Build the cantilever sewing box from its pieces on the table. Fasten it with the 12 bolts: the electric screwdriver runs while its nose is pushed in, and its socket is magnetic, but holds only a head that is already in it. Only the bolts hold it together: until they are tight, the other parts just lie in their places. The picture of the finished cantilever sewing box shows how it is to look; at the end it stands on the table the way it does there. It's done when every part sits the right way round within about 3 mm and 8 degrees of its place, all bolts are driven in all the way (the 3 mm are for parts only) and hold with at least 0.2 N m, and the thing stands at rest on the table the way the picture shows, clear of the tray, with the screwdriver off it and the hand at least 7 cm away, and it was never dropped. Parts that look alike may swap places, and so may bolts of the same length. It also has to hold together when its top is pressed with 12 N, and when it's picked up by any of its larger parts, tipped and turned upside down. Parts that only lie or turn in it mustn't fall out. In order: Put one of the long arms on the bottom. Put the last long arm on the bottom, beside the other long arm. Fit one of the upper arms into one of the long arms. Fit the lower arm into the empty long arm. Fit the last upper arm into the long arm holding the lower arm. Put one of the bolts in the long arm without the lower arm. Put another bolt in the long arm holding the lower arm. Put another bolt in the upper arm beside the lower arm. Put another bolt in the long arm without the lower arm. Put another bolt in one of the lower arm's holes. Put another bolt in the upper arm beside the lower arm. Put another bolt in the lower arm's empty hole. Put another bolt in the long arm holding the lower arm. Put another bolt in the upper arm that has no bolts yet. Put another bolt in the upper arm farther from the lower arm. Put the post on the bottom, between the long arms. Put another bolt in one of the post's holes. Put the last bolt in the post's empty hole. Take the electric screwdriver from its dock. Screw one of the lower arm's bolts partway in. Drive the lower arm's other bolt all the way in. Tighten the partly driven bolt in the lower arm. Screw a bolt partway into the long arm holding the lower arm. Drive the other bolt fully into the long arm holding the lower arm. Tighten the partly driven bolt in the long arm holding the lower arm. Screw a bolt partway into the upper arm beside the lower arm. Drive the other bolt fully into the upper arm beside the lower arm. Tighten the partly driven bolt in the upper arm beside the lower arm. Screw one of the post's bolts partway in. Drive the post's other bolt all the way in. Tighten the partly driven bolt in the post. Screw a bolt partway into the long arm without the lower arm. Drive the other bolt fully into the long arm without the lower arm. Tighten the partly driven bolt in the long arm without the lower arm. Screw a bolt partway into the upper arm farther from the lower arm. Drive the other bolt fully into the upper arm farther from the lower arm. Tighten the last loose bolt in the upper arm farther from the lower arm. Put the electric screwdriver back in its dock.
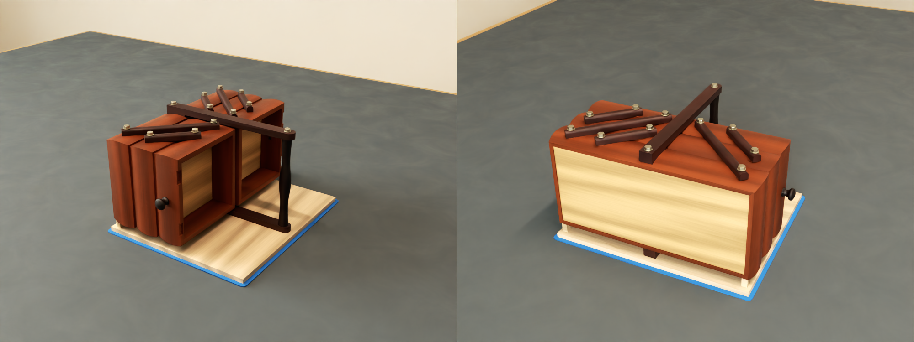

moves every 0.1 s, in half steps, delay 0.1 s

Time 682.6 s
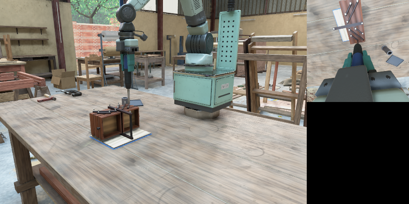C515 R473528497500600500429500570031e533420522

R502500501
R500496502
R500494500
R500494500
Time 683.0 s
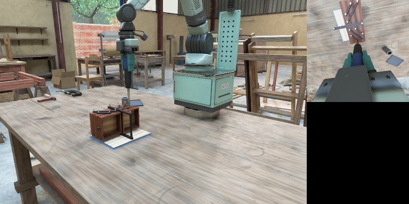C515 R473528498500600499429500570031e533420522

R500492500
R500492500
hold
hold
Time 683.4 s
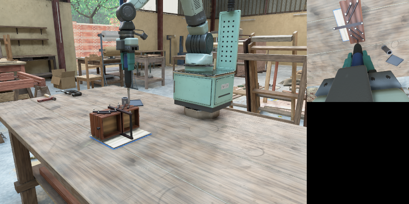C515 R473527498500600500429500570031e533420523

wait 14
R500500500
R500502500
R500502500
hold
R500500500
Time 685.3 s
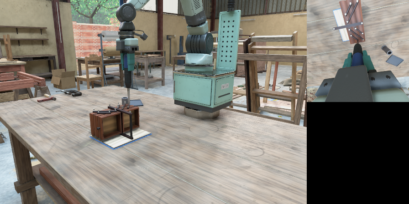C515 R473528497500600500429500570031e533420522

hold
hold
hold
hold
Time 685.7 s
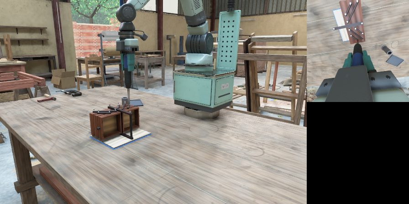C515 R473528497500600500429500570031e533420522

hold
R500500500
R500504500
R500506500
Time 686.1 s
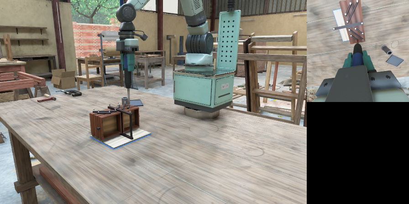C515 R473528497500600500429500570031e533420522

R502510500
hold
hold
hold
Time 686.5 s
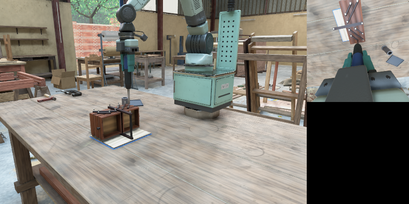C515 R473529497500600500429500570031e533420522

R500506502
hold
hold
hold
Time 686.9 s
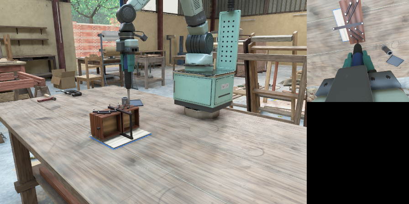C515 R473529498500600499429500570031e533420522

hold
hold
R500504500
R500500500
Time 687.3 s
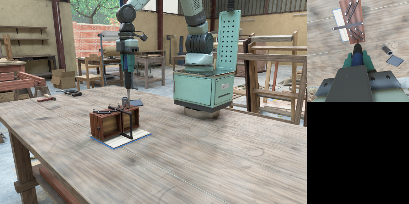C515 R473529498500600499429500570031e533420522

R502494500
R502494501
R500492502
R500490500
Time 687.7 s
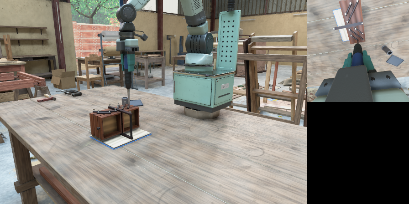C515 R473528498500600500429500570031e533420522

R500492500
R500496500
hold
hold
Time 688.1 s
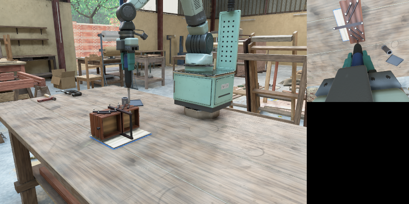C515 R473527498500600500429500570031e533420523

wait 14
R500500500
R500504500
R500504500
hold
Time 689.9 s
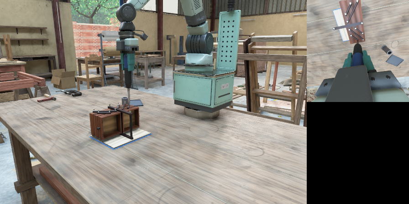C515 R473528498500600499429500570031e533420523

hold
hold
hold
hold
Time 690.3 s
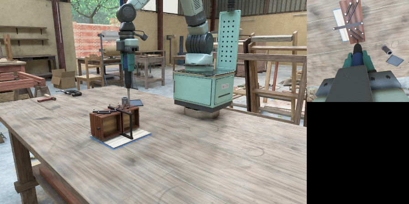C515 R473528498500600499429500570031e533420523

hold
hold
R500502500
R500506500
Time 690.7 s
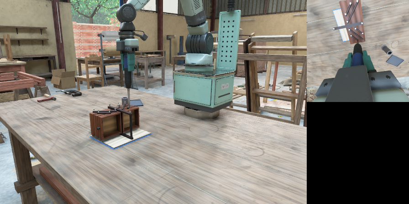C515 R473528498500600499429500570031e533420523

R500506500
R500508500
R500508500
hold
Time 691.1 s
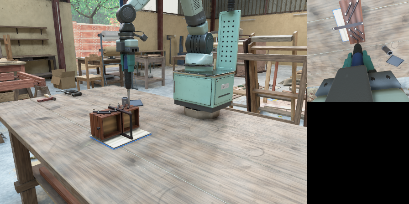C515 R473529497500600500429500570031e533420522

hold
hold
hold
hold
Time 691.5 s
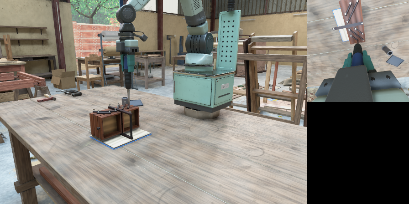C515 R473529497500600500429500570031e532420522

hold
hold
hold
R500504500
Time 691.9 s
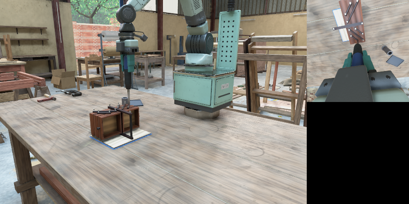C515 R473529497500600500429500570031e532420522

R500500500
R500502500
R500506500
R500508500
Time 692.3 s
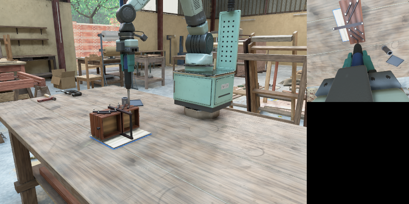C515 R473529497500600500429500570031e532420522

hold
hold
hold
hold
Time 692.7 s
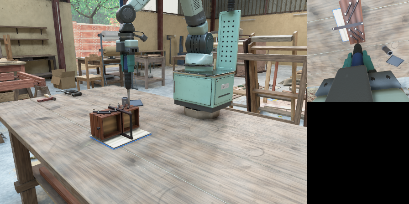C515 R473529497500600500429500570031e532420522

hold
hold
hold
hold
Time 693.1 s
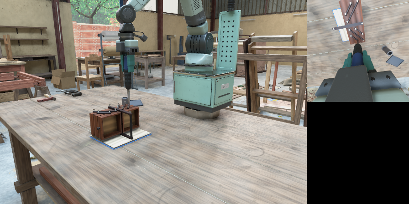C515 R473529497500600500428500570031e532420522

hold
R500500500
R502496500
R502494501
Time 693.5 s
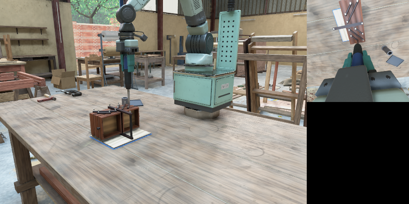C515 R473529497500600500429500570031e532420522

R500494502
R500492500
R500490500
hold
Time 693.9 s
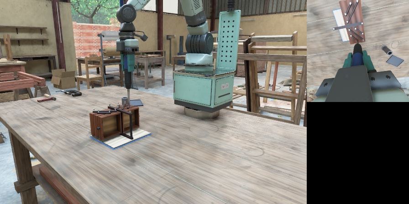C515 R473528497500600500429500570031e533420522

hold
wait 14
R500500500
R500502500
R500504500
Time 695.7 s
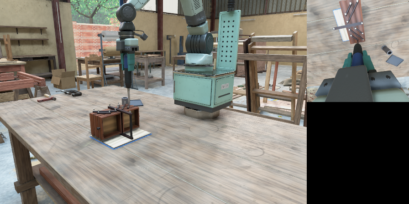C515 R473528498500600500429500570031e533420523

hold
hold
hold
hold
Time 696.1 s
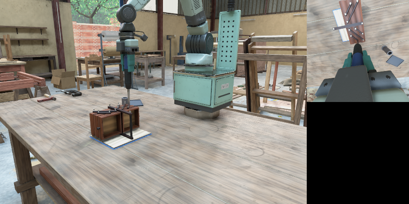C515 R473529498500600499429500570031e533420522

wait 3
R500500500
R500504500
R500508500
R500510502
R500510502
hold
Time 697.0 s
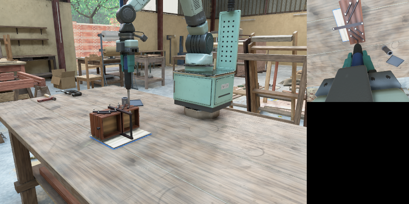C515 R473529498500600499428500570031e532420522

hold
hold
hold
hold
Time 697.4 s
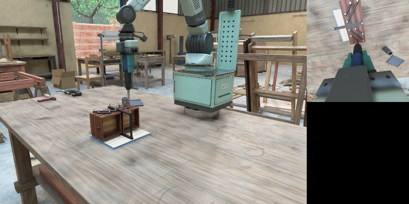C515 R473529498500600499429501570031e532420522

hold
hold
hold
R502506500
R502502500
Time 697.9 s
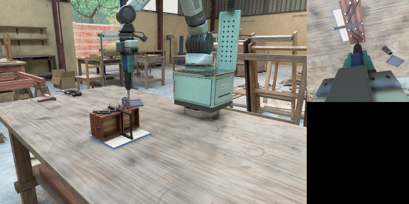C515 R473529498500600499429501570031e532420522

R500496500
R500496500
hold
hold
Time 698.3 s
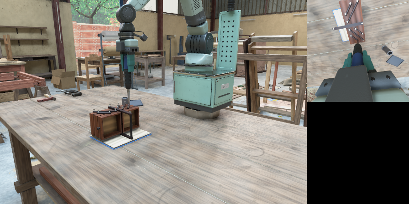C515 R473529497500600500429500570031e532420522

hold
hold
hold
hold
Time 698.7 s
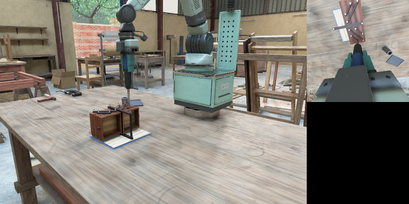C515 R473529497500600500429500570031e532420522

R500498500
R500496500
R500494500
R500492500
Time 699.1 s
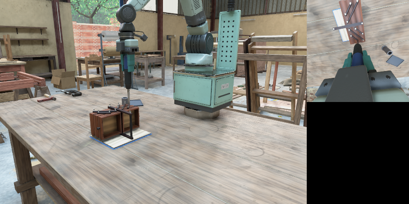C515 R473529497500600500429500570031e533420522

R500490500
hold
hold
hold
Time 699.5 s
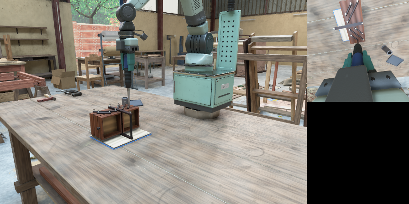C515 R473528497500600500429500570031e533420523

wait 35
R499492502
R498484507
R493482514
R490490525
R488496528
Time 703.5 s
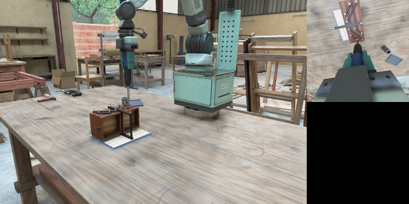C515 R472525499500600500429500570031e533419524

R490498525
R490498519
R494498516
R496502509
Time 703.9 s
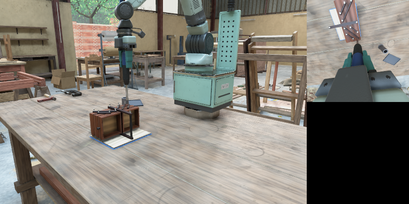C515 R470525504500600500429500570031e532419526

R499506504
R500510500
R500510500
R500506498
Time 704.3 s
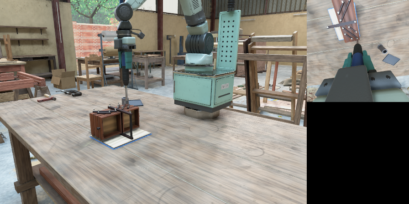C515 R469526505500600500429500570031e532419526

R499502496
R497498495
R497498497
R497498497
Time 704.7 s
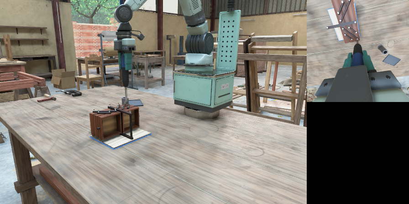C515 R469528505500600500429500570031e531420525

hold
R500494500
R500490502
R500488502
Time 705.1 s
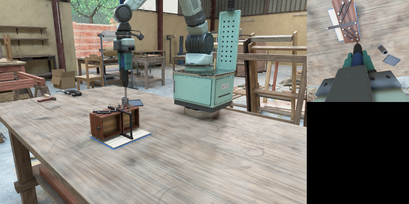C515 R469527504500600500429500570031e531420525

R500486502
R496488499
R487492497
R482498494
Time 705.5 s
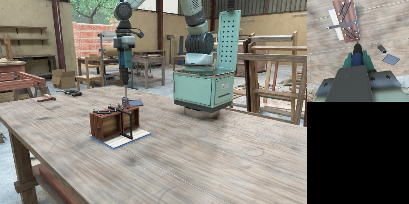C515 R468525505500600500429500570031e532419526

R480498494
R482496494
R486498495e495506489
R493498498
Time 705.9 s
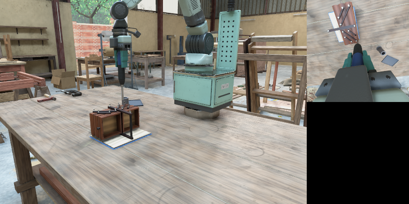C515 R465525503500600500429500570031e529421524

hold
hold
hold
hold
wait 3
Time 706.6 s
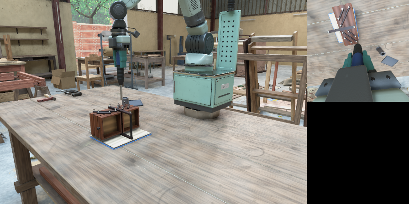C515 R464525503500600500429500570031e529421523

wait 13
R502500500
R506500499
R508500500
R508500500
R508500500
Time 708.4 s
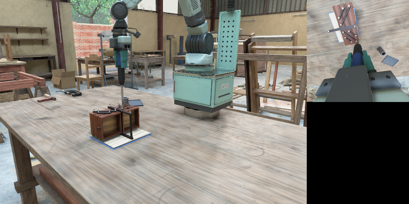C515 R465525503500600500429500570031e529421523

R508500500
R508500500
R508500500
R506500499
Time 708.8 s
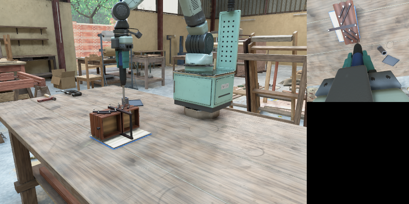C515 R467526503500600500429500570031e530420524

R502500500
R500500500
R500502500
hold
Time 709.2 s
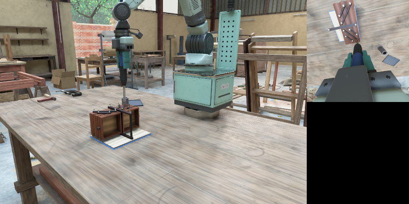C515 R467526503500600500429500570031e531420524

R500502500
hold
R500502500
hold
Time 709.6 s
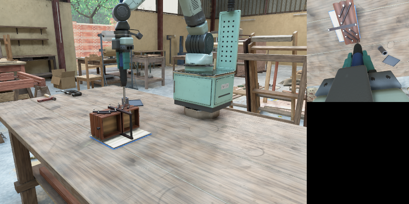C515 R467527503500600500429500570031e530420524

R500498500
hold
hold
hold
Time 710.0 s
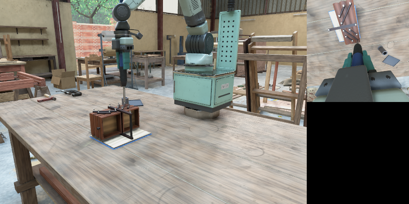C515 R467527503500600500429500570031e530420524

hold
hold
hold
hold
hold
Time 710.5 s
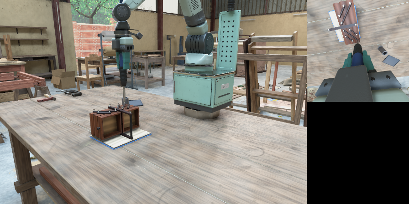C515 R467527503500600500429500570031e530420524

hold
hold
R500500500
hold
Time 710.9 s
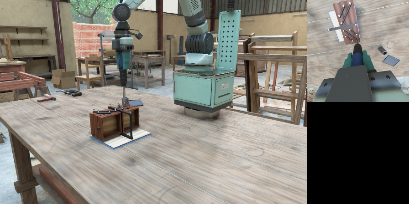C515 R467527503500600500429500570031e530420524

hold
hold
hold
hold
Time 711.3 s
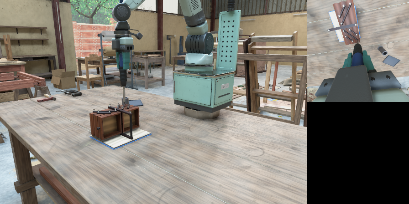C515 R467527503500600499429500570031e530420524

hold
hold
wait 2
R500500500500494500500
R500496500500486500500
